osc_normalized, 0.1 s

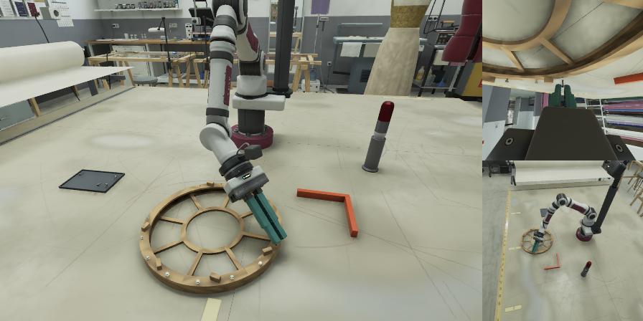R 523 134 50, 49 61 -62, -73 68 9, 6. Camera 882 136 418, -85 -17 -49, -19 98 -1

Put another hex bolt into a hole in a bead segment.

[-0.001, -0.002, -0.014, 0.000, 0.000, 0.000, 1.00]
